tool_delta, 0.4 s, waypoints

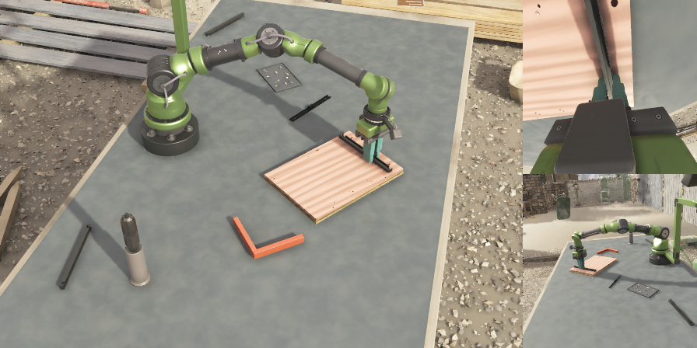R 282 1168 1399, 0 100 0, 80 0 60, 13. Camera 1203, -1 66 75, 100 2 0

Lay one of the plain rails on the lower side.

R500502504500500500487
